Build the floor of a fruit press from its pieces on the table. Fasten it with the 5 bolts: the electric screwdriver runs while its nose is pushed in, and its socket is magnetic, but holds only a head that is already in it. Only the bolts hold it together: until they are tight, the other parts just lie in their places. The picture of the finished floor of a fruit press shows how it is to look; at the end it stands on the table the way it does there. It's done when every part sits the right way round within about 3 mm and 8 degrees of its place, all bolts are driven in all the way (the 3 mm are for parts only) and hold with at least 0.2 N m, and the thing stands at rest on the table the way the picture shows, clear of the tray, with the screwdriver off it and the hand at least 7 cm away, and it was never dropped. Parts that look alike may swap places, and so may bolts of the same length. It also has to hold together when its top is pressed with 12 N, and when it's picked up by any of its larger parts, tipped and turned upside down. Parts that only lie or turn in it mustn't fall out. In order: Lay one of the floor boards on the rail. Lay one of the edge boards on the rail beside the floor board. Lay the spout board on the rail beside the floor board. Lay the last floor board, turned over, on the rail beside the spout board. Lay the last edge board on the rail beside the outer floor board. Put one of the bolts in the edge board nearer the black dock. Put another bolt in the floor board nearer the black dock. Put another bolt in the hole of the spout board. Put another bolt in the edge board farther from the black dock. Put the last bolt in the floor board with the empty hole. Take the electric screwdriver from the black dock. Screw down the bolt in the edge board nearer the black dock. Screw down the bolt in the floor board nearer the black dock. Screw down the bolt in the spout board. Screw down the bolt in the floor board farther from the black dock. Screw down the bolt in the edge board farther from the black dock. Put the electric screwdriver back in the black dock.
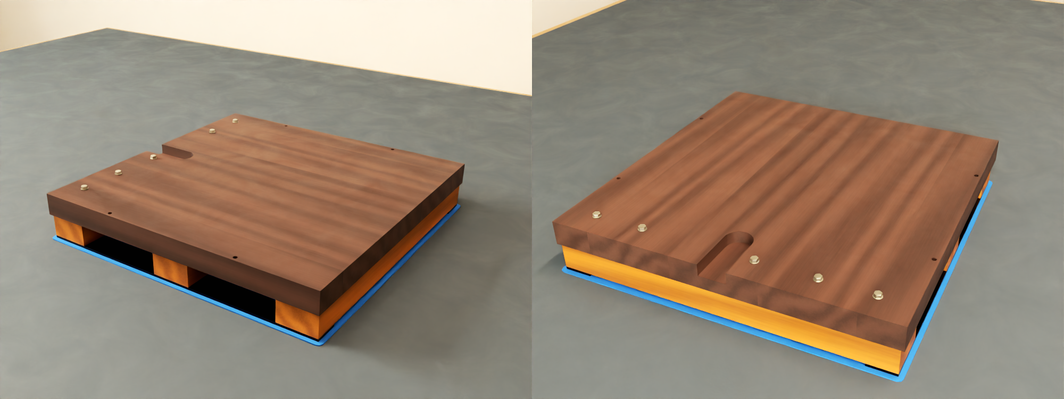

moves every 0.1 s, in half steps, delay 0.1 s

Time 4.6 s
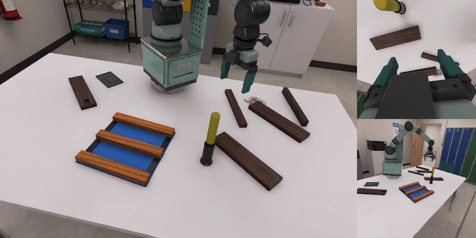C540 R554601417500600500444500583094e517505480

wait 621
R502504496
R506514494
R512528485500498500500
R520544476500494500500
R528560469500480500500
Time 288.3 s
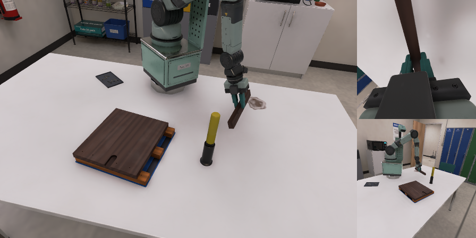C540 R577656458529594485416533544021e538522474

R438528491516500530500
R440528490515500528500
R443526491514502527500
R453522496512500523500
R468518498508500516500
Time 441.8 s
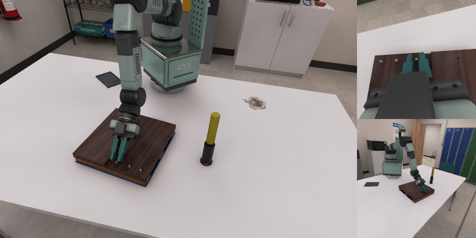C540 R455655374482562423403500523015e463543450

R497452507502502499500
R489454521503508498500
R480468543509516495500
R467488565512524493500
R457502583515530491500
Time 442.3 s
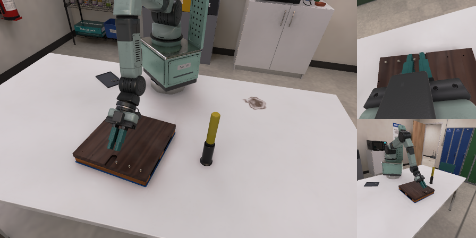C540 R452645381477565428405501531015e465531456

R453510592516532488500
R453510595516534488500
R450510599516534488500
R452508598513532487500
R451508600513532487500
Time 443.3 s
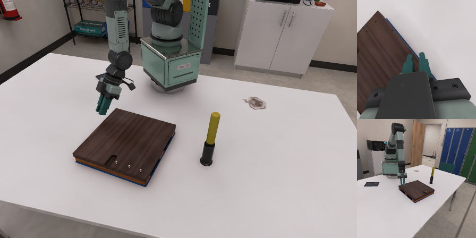C540 R427650435464587466440507580015e452518472

R469506599508528486500
R472504599508528486500
R479504600508526486500
R482504600506528487500
R485504601506528487500
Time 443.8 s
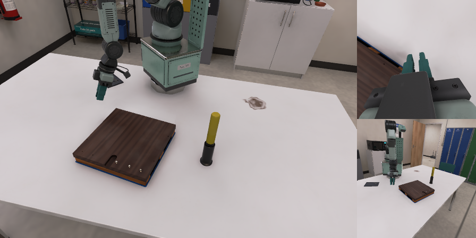C540 R419651463469593481464507593015e440515485

R485506605508528486500
R487506604505526485500
R487508609505528485500
R490508610504528483500
R494504605504528483500
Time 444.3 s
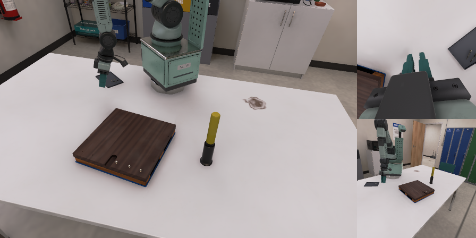C540 R415653492479598493491505599015e429514504

R496502604504530483500
R498504604502530485500
R501504600502528485500
R503504592502528485500
R502510576502524487500
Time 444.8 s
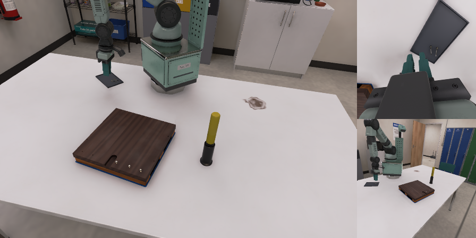C540 R415654520494600499519502598015e423514525

R501520558501518490500
R499526536501510494500
R498524515501504497500
R500518504
R500508500
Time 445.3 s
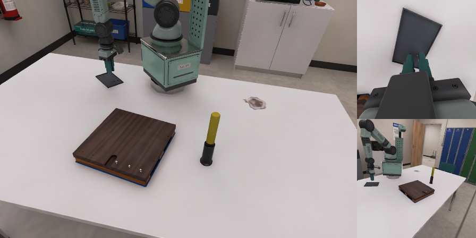C540 R414659531500600500531500595015e418520532

hold
hold
R500500500
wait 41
R500502500500500500503
R503510498
R506520499500500500494
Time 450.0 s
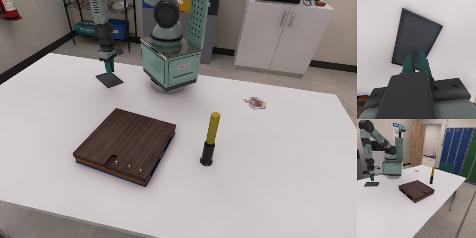C540 R415660531500600500530500595018e418521532

R509530499
R511532498
R508530498
R502524499
R500520500
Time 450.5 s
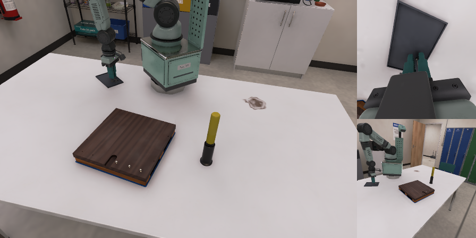C540 R417668531500600500530500595012e412528533

R500514500
R500508500
hold
R499502498500500500496
hold
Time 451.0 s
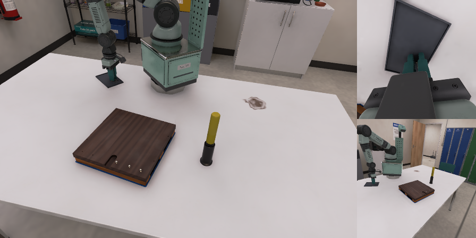C540 R417670531500600500531500595012e411530533

hold
R500502500
R500502500500500500497
hold
R500502500
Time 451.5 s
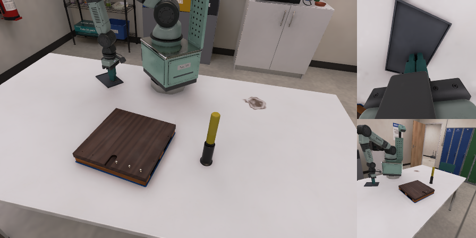C540 R417670530500600500530500595006e411530533

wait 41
R500496500
R500486500
R500466500
R500446500
R502436487501498502500
R500436469500492504500
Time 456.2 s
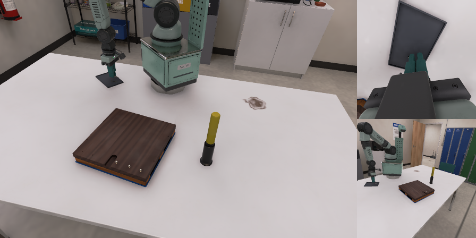C540 R417661530500600500530500595006e419519531

R500454443499484510500
R499478418499476514500
R500492404499472517500
R501492398497470518500
R501492394497470518500
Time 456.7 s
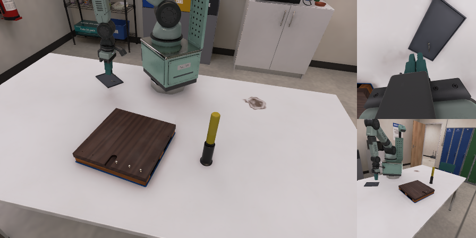C540 R417653510488599498511503599006e427513513

R500492392497470518500
R498494393495470519500
R497494389493470519500
R498492391494470518500
R500490390494470518500
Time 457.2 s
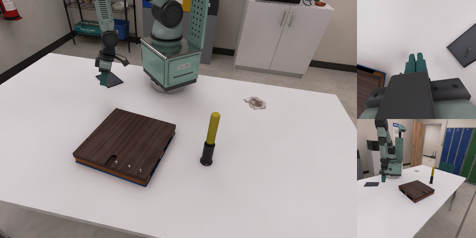C540 R417651480472595488481506598006e437514491

R498490391493470519500
R497490389493470519500
R500490392493470519500
R503490395492470517500
R504490392490470518500
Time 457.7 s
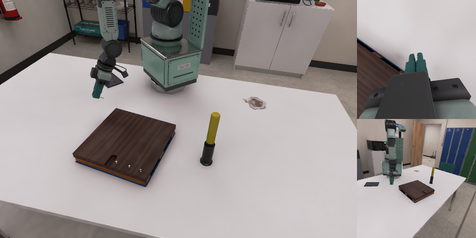C540 R417648450462589473453506588006e447516478

R505490389489470516500
R502490388489472516500
R499490388489472516500e507524472
R502490388489470516500
R506488391487472517500
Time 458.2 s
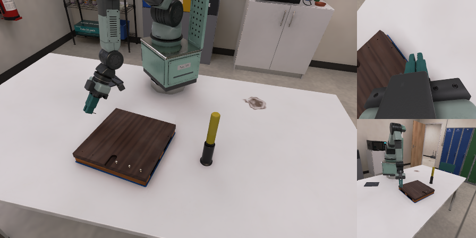C540 R418645420459579454430505571006e451522469

R508490392486472516500
R505492394485472514500
R503494395487472513500
R507498404488474512500
R507512428489480509500
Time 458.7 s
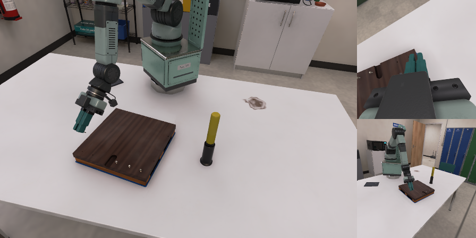C540 R420643390464566435413502550006e450532462

R504530453493488507500
R500536477495494503500
R499528491498498501500
R497518499
hold
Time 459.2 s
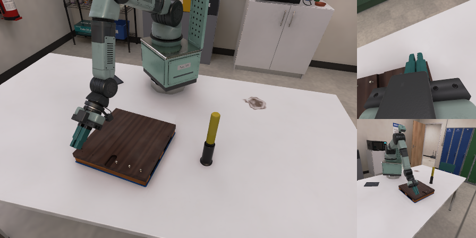C540 R420650381467562429409500542006e448541458

hold
hold
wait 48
R500502500
R500504500
R499506498
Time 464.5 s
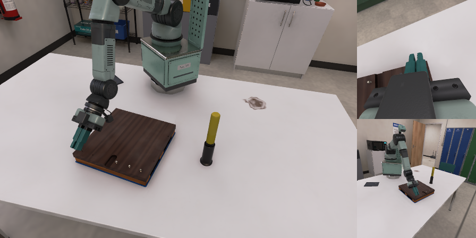C540 R420651381467562429409500543006e448542458

R501506497
R501506497
R499506498
R498506501
hold
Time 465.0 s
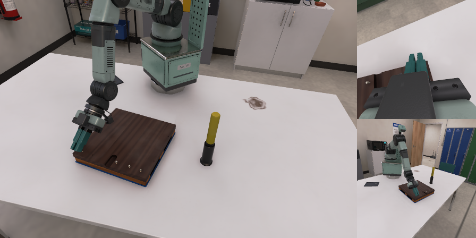C540 R420652380467562429409500542006e448543457

hold
R501508502
hold
R501504502
hold
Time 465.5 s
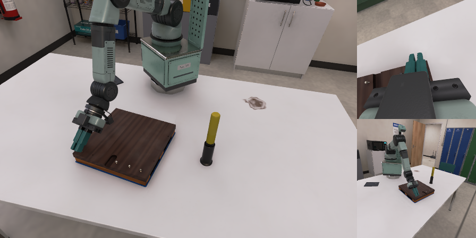C540 R420653381466561429409500543006e448543457

R501504502500500500500
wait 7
R503504505
R504506510
R507508515
R508510521
R510514520
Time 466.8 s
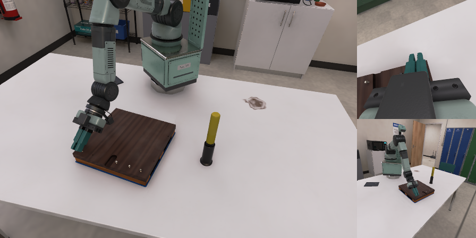C540 R420653382466560428409500542007e447543458

R510516517
R512518519
R509518518
R507520515505500497504
R505516511
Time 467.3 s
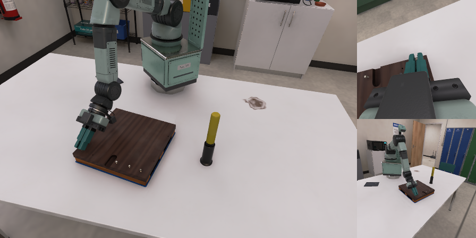C540 R422654384466560428409500542007e447544457

R504512510
hold
hold
hold
hold
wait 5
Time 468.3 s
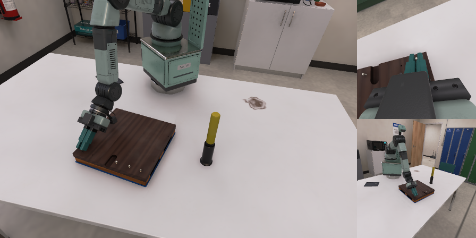C540 R422656385466561428409500542006e447544457

hold
hold
R502504503502500499514
R502504503502500499509
hold
hold
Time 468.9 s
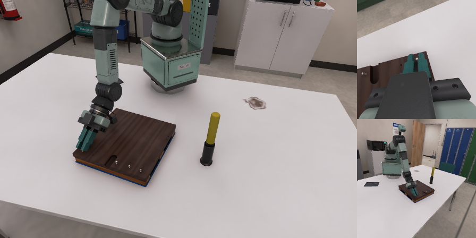C540 R423656385467561428409500542021e447544457

hold
hold
hold
hold
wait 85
R500494500
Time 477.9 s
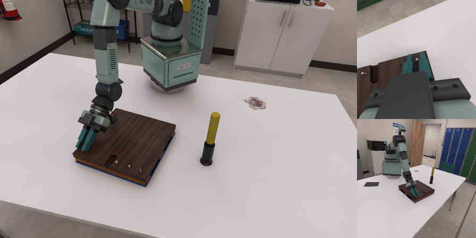C540 R423656386467562429409500542015e447544457

R500484500
R499470503
R498452508502502499500
R496452528503508498500
R493466554509514495500
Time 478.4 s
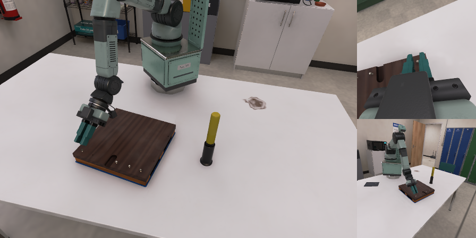C540 R422647389465563430411500545015e449535461

R492486578511518491500
R490498595513524487500
R489508605515526486500
R490512610515526486500
R490512610514528484500
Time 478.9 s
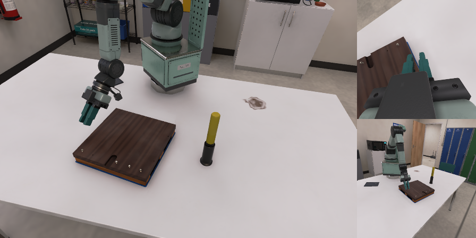C540 R420646415460575447422503563015e449524468

R491508607514528484500
R489510608514528484500
R489512608511528484500
R491512604511526484500
R491510607511528484500
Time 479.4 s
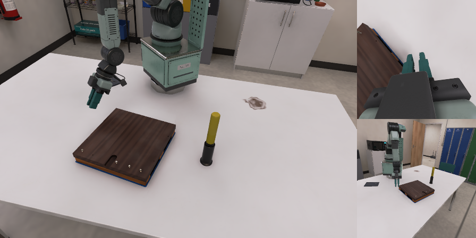C540 R417649444460586466442505581015e445519477

R492508608510528482500
R492508606510528482500
R494508605510528482500
R494508605509528480500
R494508605507528481500
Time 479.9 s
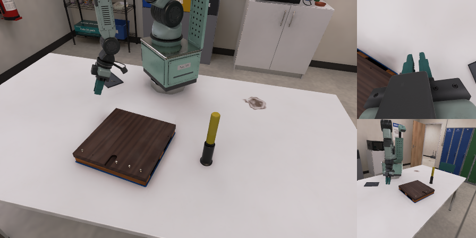C540 R414651473469594484467505594015e436515490

R495508606507528481500
R494508605507528481500
R493506603507528481500
R495504602505528481500
R495504602505528481500
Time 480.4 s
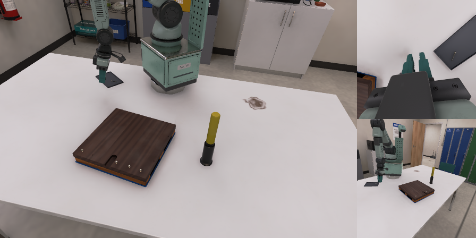C540 R413653502484599496494503600015e427514508

R494506597503526482500
R497504594503526482500
R497510579502522485500
R497522556503514489500
R498528534501508494500
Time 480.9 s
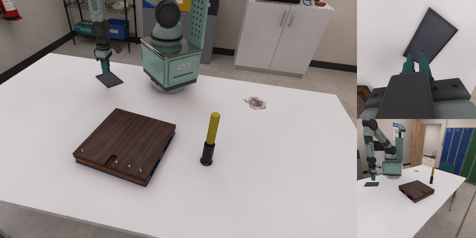C540 R411656524499600500515500599015e421516525

R499524514501504497500
R499516503
hold
hold
hold
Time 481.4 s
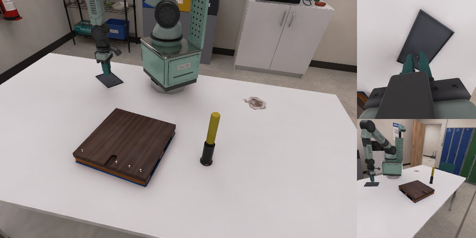C540 R411660526500600500517500599015e418520527

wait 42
R502504499
R504510500
R507520500
R511530498
R512536497498502501500
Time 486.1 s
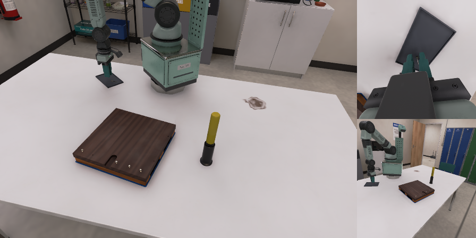C540 R413664526500600500517500599015e415524527

R508530498
R503524501
R500520500
R500514500
hold
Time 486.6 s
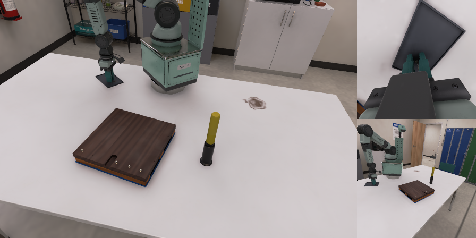C540 R414670526500600500518500598015e411530528

R500502500500500500495
hold
hold
R498502501500500500497
hold
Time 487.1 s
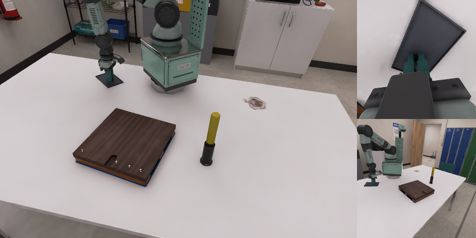C540 R414670526500600500518500598007e411530528

R499502498500500500497
hold
hold
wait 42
R500496500
R500484500
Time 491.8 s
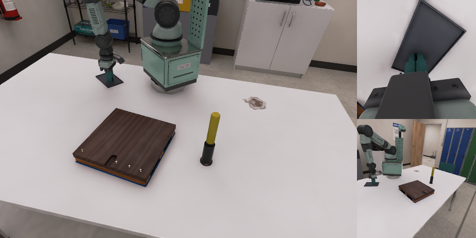C540 R414670526500600500518500598006e412530528

R500462500
R499442498
R501432486499496503500
R503436467499490506500
R506454440499484510500
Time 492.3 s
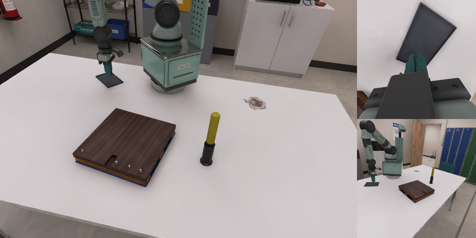C540 R414657523498600500515501599006e422515525

R505478420498478515500
R507492404497474518500
R507496397497472518500
R507496393496472517500
R509494393494472518500
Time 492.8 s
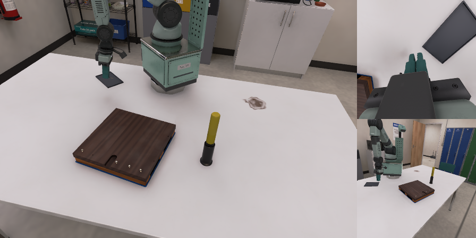C540 R416652499484599495492503600006e430513504

R509494393493472519500
R510492390493470519500
R511492392493472519500
R512492389493472519500
R511492392493470519500e534510449
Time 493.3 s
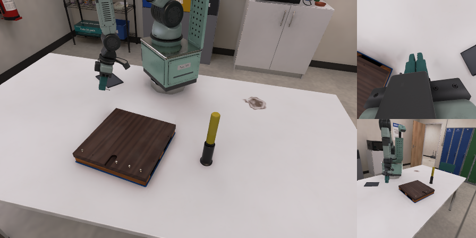C540 R419650469470594483465506593006e441514485

R513492391490470518500
R513492391489472516500
R515492390489472516500
R510490390489472516500
R510490390489472516500
